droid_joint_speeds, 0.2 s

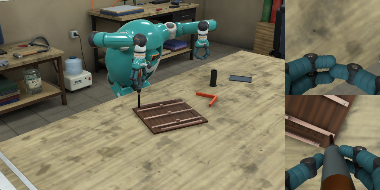R joints 123 98 -84 88 -78 96 -78, 512 -471 172, 1 -5 -100, 9 -100 5, 20, tips 0 -19 145, 12 17 146, -12 20 146. L joints 95 83 -45 130 -78 100 -59, 401 231 123, 0 0 -100, -66 -76 0, 0, tips 0 5 129, 12 -4 130, -12 -4 131. Torso joints 342. Base. Camera 1660 -1545 813, -66 63 -41, 69 72 -1

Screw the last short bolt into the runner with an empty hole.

[0.00, -0.01, 0.00, -0.01, 0.00, 0.00, 0.00, 0.96, 0.000, 0.000, 0.000, 0.000, 0.000, 0.000, 0.000, 0.000, 0.000, 0.01, 0.00, 0.00, -0.01, 0.00, 0.01, 0.00, 1.00, 0.000, 0.000, 0.000, 0.000, 0.000, 0.000, 0.000, 0.000, 0.000, -0.001, 0.000, 0.000, 0.00]
